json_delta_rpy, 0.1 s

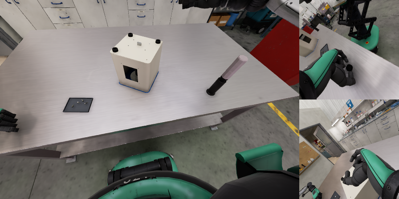R 563 -184 360, 0 97 -26, 100 2 8, 20, tips 17 22 107, 17 71 108, 7 44 74, -10 40 66, -21 39 59. L 397 494 3, 0 0 -100, 35 94 0, 21, tips 17 -22 107, 17 -72 108, 6 -44 74, -10 -40 66, -22 -39 59. Base. Camera 168 -18 441, 51 -15 -85, -22 -98 5

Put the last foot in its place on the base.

{"left": {"position": {"x": -0.4, "y": 0.1, "z": -1.0}, "grip": 0.22}}
